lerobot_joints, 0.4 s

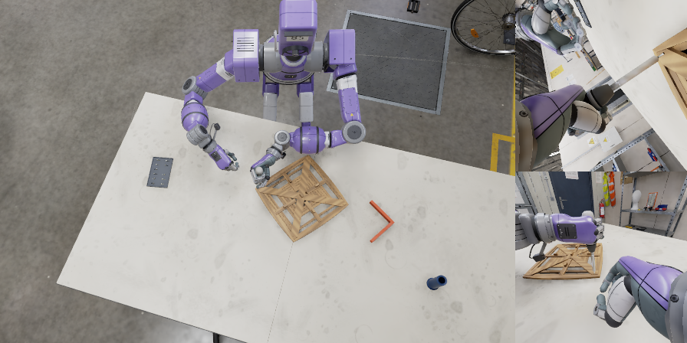R joints 27 50 10 115 87 -72 6, 423 -240 82, -19 54 -82, 94 34 0, 0, tips 18 36 107, 18 58 108, 6 43 74, -10 40 66. L joints 96 15 -93 105 -22 -59 0, 578 -129 161, 99 9 -7, -9 99 5, 0, tips 36 -63 103, 20 -36 69, 5 -35 69, -9 -32 63. Torso joints 353. Base. Camera 1170 -88 1689, -40 -4 -92, -1 100 -3
{"right_j1.pos": 26.6, "right_j2.pos": 49.9, "right_j3.pos": 10.4, "right_j4.pos": 115.3, "right_j5.pos": 87.4, "right_j6.pos": -71.9, "right_j7.pos": 5.8, "right_grip.pos": 0, "right_thumb_x.pos": 17.8, "right_thumb_y.pos": 36.2, "right_thumb_z.pos": 106.7, "right_index_x.pos": 18.3, "right_index_y.pos": 57.9, "right_index_z.pos": 108.1, "right_middle_x.pos": 6.2, "right_middle_y.pos": 43.3, "right_middle_z.pos": 74.1, "right_ring_x.pos": -10.0, "right_ring_y.pos": 40.1, "right_ring_z.pos": 65.9, "left_j1.pos": 95.9, "left_j2.pos": 14.9, "left_j3.pos": -92.8, "left_j4.pos": 105.0, "left_j5.pos": -22.0, "left_j6.pos": -59.3, "left_j7.pos": -0.1, "left_grip.pos": 0, "left_thumb_x.pos": 35.6, "left_thumb_y.pos": -62.8, "left_thumb_z.pos": 102.9, "left_index_x.pos": 19.8, "left_index_y.pos": -36.3, "left_index_z.pos": 68.9, "left_middle_x.pos": 5.1, "left_middle_y.pos": -35.1, "left_middle_z.pos": 68.7, "left_ring_x.pos": -9.2, "left_ring_y.pos": -32.3, "left_ring_z.pos": 63.4, "t1.pos": 352.6, "forward.pos": 0.0, "left.pos": 0.0, "turn_left.pos": 0.0}

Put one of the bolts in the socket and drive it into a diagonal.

{"right_j1.pos": 26.6, "right_j2.pos": 49.9, "right_j3.pos": 10.5, "right_j4.pos": 115.4, "right_j5.pos": 87.4, "right_j6.pos": -71.9, "right_j7.pos": 5.8, "right_grip.pos": 0, "right_thumb_x.pos": 17.9, "right_thumb_y.pos": 36.7, "right_thumb_z.pos": 106.9, "right_index_x.pos": 18.3, "right_index_y.pos": 57.5, "right_index_z.pos": 107.9, "right_middle_x.pos": 5.8, "right_middle_y.pos": 43.6, "right_middle_z.pos": 73.6, "right_ring_x.pos": -10.0, "right_ring_y.pos": 40.3, "right_ring_z.pos": 66.0, "left_j1.pos": 95.1, "left_j2.pos": 14.9, "left_j3.pos": -92.9, "left_j4.pos": 104.5, "left_j5.pos": -22.7, "left_j6.pos": -58.9, "left_j7.pos": 0.3, "left_grip.pos": 0, "left_thumb_x.pos": 34.0, "left_thumb_y.pos": -64.3, "left_thumb_z.pos": 102.3, "left_index_x.pos": 20.8, "left_index_y.pos": -46.4, "left_index_z.pos": 56.0, "left_middle_x.pos": 4.7, "left_middle_y.pos": -44.1, "left_middle_z.pos": 60.7, "left_ring_x.pos": -9.8, "left_ring_y.pos": -40.3, "left_ring_z.pos": 52.5, "t1.pos": 352.6, "forward.pos": 0.1, "left.pos": 0.1, "turn_left.pos": 0.0}
